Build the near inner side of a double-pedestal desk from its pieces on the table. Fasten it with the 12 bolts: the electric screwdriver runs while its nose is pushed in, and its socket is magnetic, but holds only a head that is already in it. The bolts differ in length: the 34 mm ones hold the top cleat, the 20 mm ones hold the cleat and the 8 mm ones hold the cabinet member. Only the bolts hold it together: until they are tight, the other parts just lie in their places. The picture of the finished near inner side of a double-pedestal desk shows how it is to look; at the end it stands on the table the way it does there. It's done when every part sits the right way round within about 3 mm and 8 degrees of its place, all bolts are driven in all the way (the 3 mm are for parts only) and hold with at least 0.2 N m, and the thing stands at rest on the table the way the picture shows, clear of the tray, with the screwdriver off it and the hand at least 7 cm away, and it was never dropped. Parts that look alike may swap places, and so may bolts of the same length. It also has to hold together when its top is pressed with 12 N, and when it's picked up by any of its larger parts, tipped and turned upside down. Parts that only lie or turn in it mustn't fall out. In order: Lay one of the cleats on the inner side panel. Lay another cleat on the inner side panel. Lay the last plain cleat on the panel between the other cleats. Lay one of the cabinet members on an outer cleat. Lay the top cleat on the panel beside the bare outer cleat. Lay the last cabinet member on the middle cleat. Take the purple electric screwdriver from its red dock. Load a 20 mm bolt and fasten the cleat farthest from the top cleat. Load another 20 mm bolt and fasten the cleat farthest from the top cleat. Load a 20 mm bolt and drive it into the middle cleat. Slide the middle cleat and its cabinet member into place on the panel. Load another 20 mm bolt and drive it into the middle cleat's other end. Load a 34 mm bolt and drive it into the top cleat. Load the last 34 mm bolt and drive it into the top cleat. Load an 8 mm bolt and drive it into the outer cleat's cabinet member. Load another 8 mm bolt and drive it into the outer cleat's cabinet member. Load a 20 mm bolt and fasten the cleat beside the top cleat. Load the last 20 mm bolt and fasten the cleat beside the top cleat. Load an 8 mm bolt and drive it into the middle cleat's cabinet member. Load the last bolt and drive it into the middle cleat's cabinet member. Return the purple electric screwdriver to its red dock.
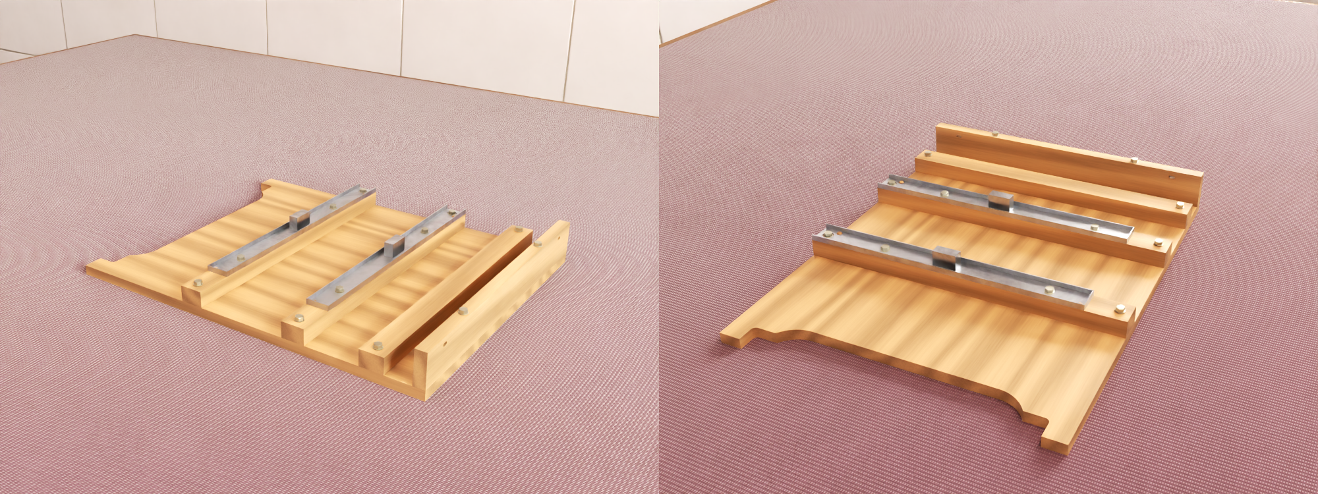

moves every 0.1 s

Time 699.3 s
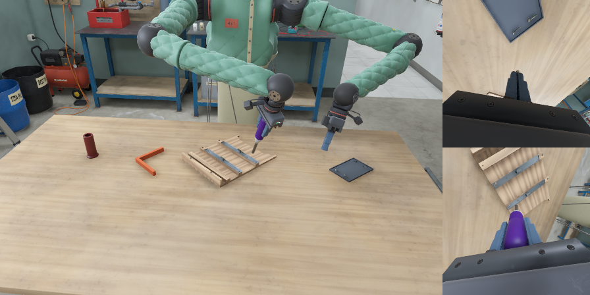C532 R541643506488591540461458582033e442574552 L601669514470590469475461411002e708596618

R513458479498505479500 L470496498477544489500e493505487
R514458478498506475500 L470495498476543488500
R512464482498505476500e490510503 L470495497476541488500
R511472487497504480500 L471496498476541487500
R509481492498503486500 L470494497474541486500
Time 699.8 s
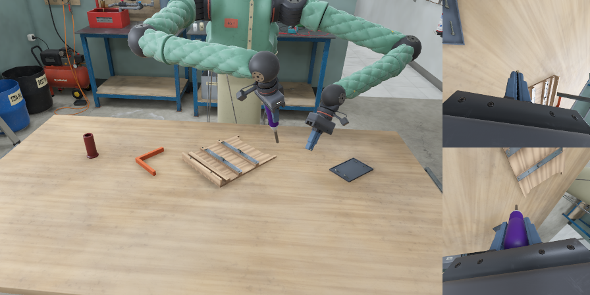C532 R549624496527590536455479587033e433575554 L586667512460582460418448476002e705597613

R507491497499502491500 L471493498473539486500
R504496500 L472492498472538485500
R501499502 L473491498472536484500
R500499502500500499500 L474491498474532485500
L478492500478527487500
